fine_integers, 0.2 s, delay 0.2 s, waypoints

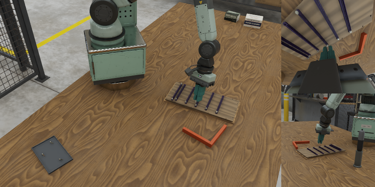R 298 311 62, 21 -16 -96, 88 46 12, 6. Camera 1068 -147 809, -74 19 -65, 24 97 1
29792,31111,6180,15077,24474,-363,607

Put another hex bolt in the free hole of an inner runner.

25668,39361,5180,13292,24243,-2304,7
